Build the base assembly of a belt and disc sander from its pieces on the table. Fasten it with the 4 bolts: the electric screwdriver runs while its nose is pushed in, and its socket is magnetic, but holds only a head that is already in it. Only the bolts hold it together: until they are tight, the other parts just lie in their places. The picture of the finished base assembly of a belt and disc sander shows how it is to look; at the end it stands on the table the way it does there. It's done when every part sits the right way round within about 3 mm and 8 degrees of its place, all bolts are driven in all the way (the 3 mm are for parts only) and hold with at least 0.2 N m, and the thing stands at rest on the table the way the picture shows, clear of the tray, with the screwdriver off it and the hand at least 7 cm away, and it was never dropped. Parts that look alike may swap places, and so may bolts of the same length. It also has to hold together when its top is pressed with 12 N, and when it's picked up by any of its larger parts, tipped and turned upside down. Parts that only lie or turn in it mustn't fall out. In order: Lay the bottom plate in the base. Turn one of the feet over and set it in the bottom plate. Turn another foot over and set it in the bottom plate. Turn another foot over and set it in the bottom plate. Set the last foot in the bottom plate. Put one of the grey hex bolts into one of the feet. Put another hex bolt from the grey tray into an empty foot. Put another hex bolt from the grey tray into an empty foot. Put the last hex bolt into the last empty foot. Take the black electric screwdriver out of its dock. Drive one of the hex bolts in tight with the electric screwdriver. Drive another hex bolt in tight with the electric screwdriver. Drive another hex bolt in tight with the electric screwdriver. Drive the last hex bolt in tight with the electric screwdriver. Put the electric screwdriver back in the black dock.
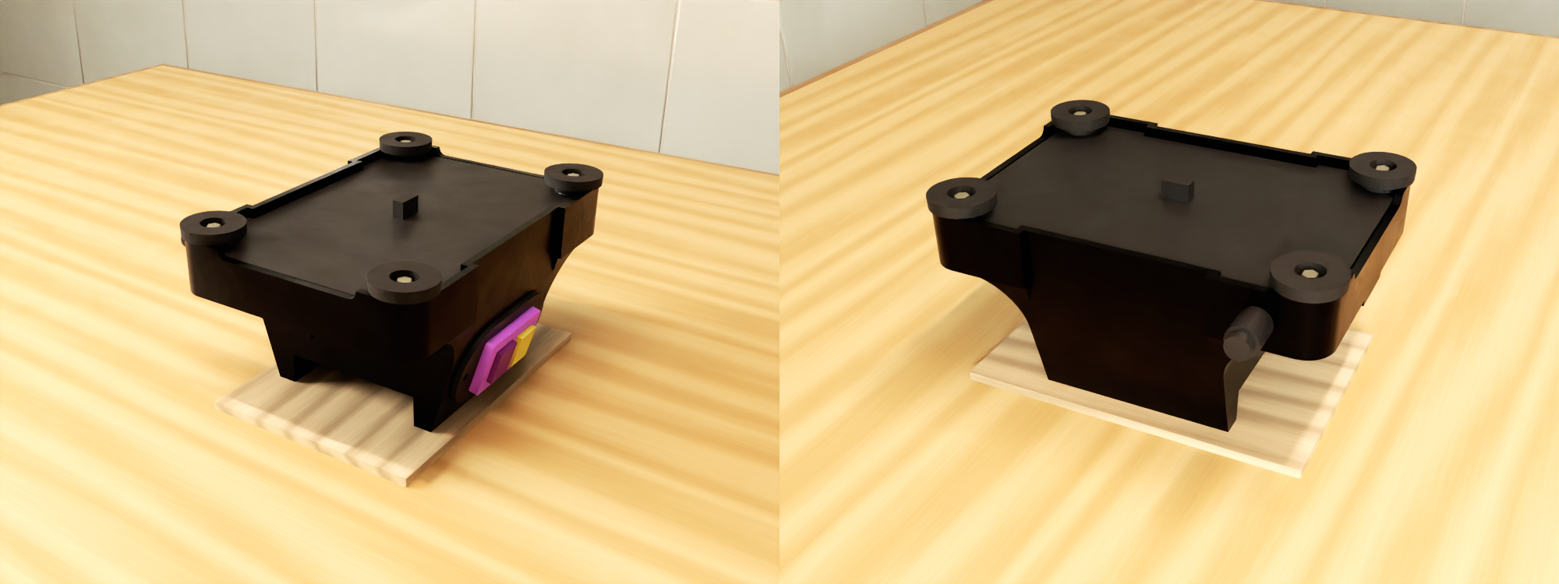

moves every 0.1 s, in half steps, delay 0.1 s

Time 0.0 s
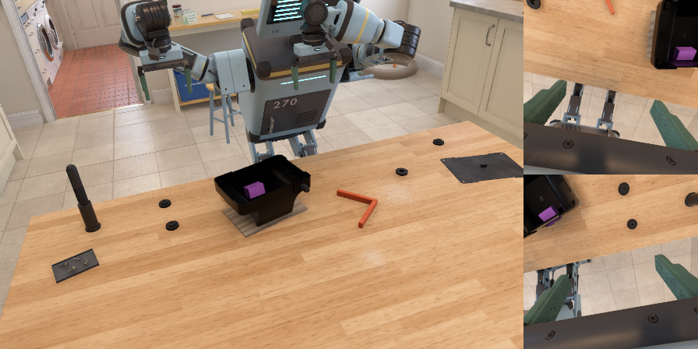C531 R427601529500600500404500471110e392573592 L533610553500600500404500471110e603586568

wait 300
R500492500 L500492500
R499478502e496486499 L499478502e493494496
R499464502e494472498 L499464502498500499500
R499454502498500499500e496458501 L499454502
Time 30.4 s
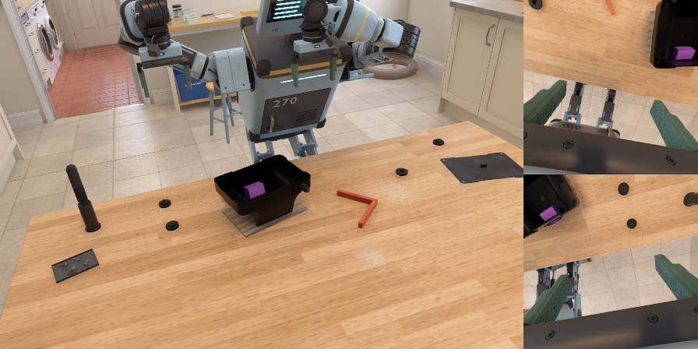C531 R427597529500600500404500471110e392572592 L533606553500600500404500471110e602585567

R499446502e497448501 L500446500e491462501
R499436502e499436504 L500436500e491454503
R500432500e497428503 L499432502e495438509
R499430502498500499500e492422504 L499430502498500499500e498428512
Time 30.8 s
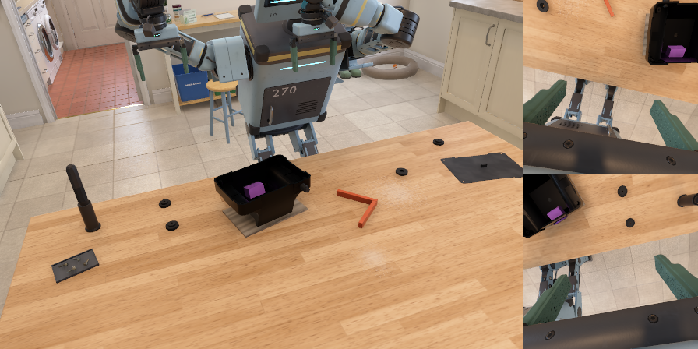C531 R426584530500600499404500471110e393561593 L533593553501600499404500471110e600576568

R499432502e488418504 L499432502e498428512
R500438500e484416503 L499438502e498434512
R501448498e481420500 L501448498e499444510
R501462498e477430499 L501462496e499458510
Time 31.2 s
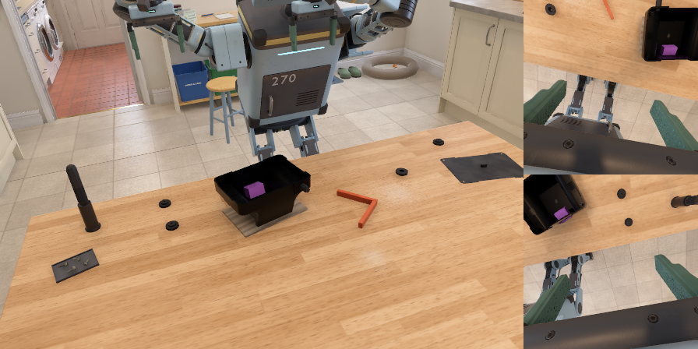C531 R426570530501600499404500471110e395547594 L533579554501600498404500471110e599561572

R501476496502500501500e477444494 L501478496502500501500
R502494494e479464489 L501494496
R501504496502500501500e482482490 L501502496502500501500e499506497
R501504498 L501504498
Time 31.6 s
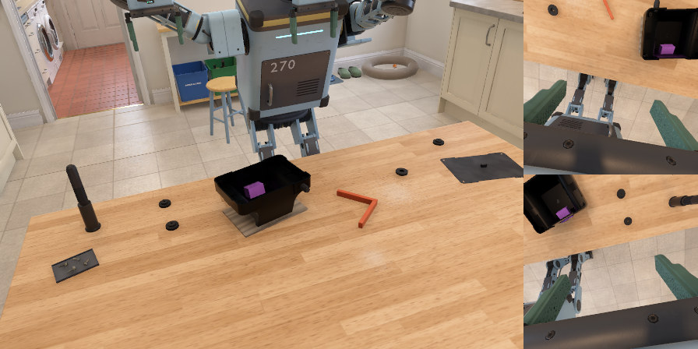C531 R427566529500600500404500471110e394537594 L534575553501600499404500471110e600553575

hold
hold
hold
B501499500
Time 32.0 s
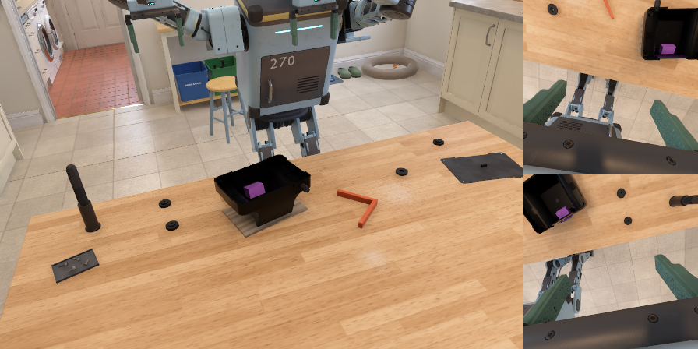C531 R427567529500600500404500471110e392537593 L534576553500600500404500471110e599556574

B504494500
B508487500
B511481500
B515476500
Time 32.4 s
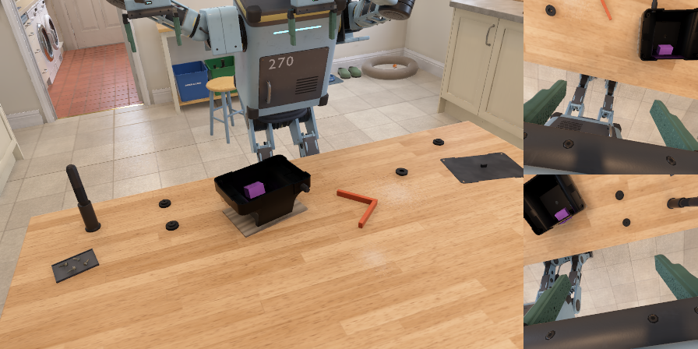C531 R424566526500600500404500471110e391536591 L531575550500600499404500471110e597555571

B518471500
B520467500
B521466500
B521465500
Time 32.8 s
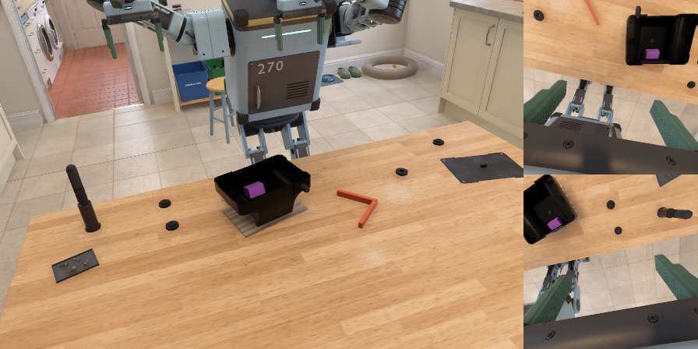C531 R414566515500600500404500471110e381536581 L521575538500600499404500471110e588555561

B521466500
B519468500
B517472500
B515476501
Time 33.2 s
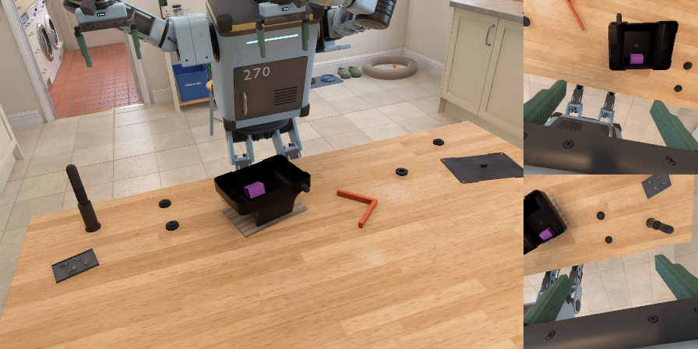C531 R402567502500600500404500471110e370536568 L509576526501600500404500471110e576555548

B512481501
B508487500
hold
hold
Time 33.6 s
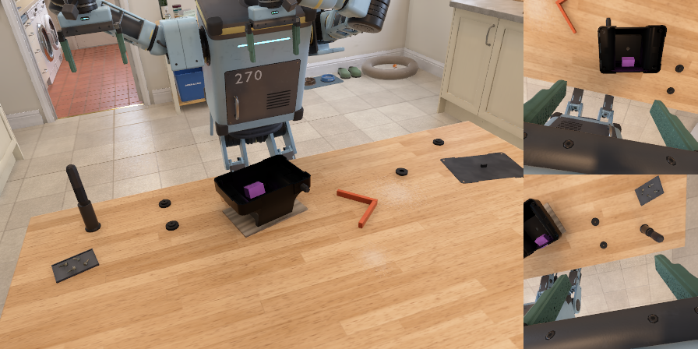C531 R397567495500600500404501471110e363536560 L503576519501600500404501471110e570555541

hold
hold
hold
hold
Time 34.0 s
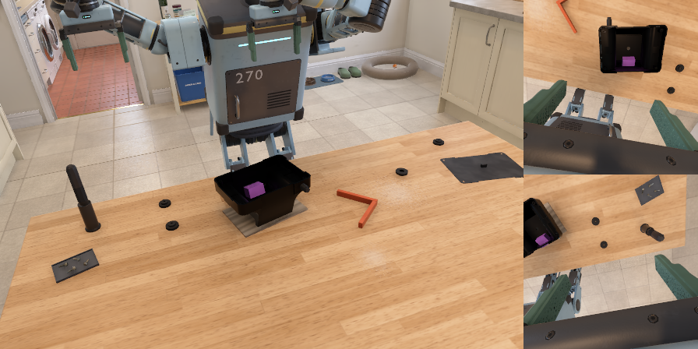C531 R397566496500600500404500471110e363536560 L504575520500600499404500471110e570555541

hold
hold
hold
hold
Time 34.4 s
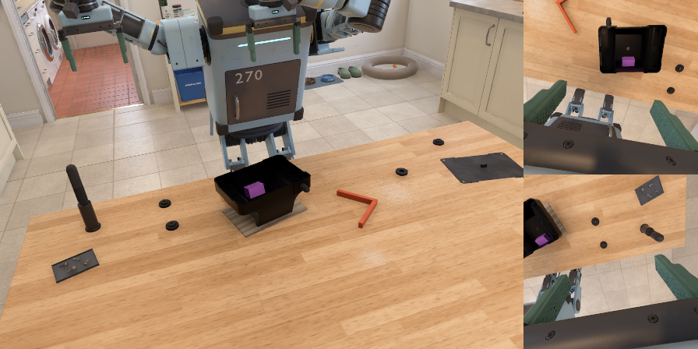C531 R397566496500600500404500471110e363536560 L504575520500600499404500471110e570555541

hold
hold
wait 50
R498502499
R494504500
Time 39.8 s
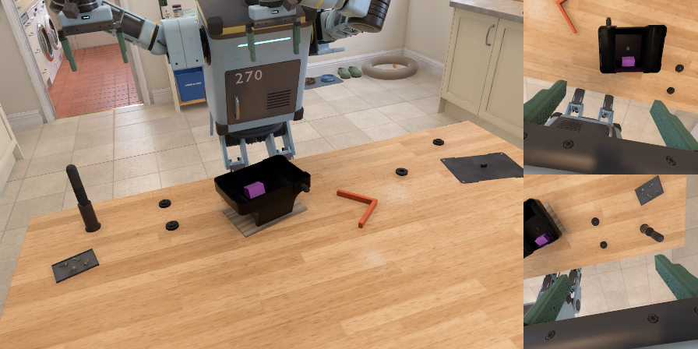C531 R397566496500600500404500471110e363536560 L504575520501600499404500471110e570555541

R489508503
R482512504e490510511
R475518506500498500500e488512517
R470524507e484518518
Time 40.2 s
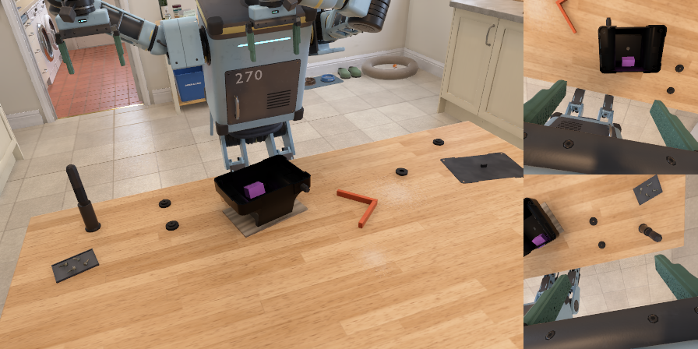C531 R394568496500600500404500471110e361538561 L504575520500600499404500471110e570555541

R468530508500496500500e481526519
R465536509501496498500e478528520
R465542509501494498500
R468546508501492498500e479536518
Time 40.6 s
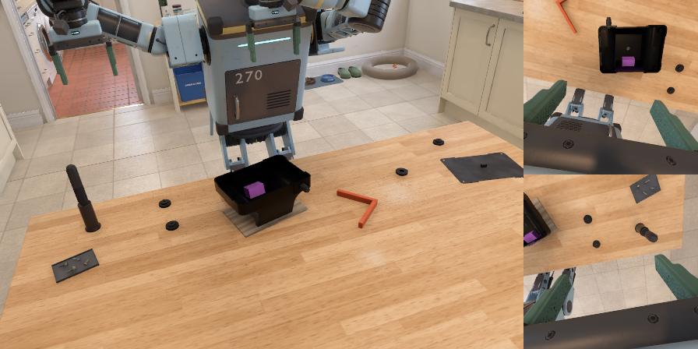C531 R387575498501600500405501468110e357543565 L504575520500600499404500471110e570555541

R472554509501490498500
R477556507501488498500
R483558507501486498500e481544506
R490562505503482499500e482548503
